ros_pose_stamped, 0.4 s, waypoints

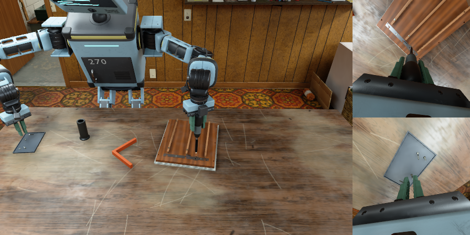R 481 -342 816, 0 1 -100, 78 -62 -1, 11. L 608 461 945, 0 0 -100, -42 91 0, 36. Base. Camera 1488 387 1587, -83 -1 -56, -1 100 0
right_pose: {position: {x: 0.4814, y: -0.3420, z: 0.8157}, orientation: {x: -0.900, y: -0.435, z: -0.001, w: 0.004}}
right_gripper: {position: 0.0110}
left_pose: {position: {x: 0.6080, y: 0.4607, z: 0.9447}, orientation: {x: 0.212, y: -0.977, z: -0.001, w: 0.001}}
left_gripper: {position: 0.0361}
base: {forward: 0.0000, left: 0.0000, turn_left: 0.000}

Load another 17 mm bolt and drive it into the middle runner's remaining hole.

right_pose: {position: {x: 0.4826, y: -0.3421, z: 0.8092}, orientation: {x: -0.902, y: -0.433, z: -0.001, w: 0.001}}
left_pose: {position: {x: 0.6079, y: 0.4604, z: 0.9461}, orientation: {x: 0.212, y: -0.977, z: -0.001, w: 0.001}}
left_gripper: {position: 0.0001}
base: {forward: 0.0000, left: 0.0002, turn_left: 0.000}
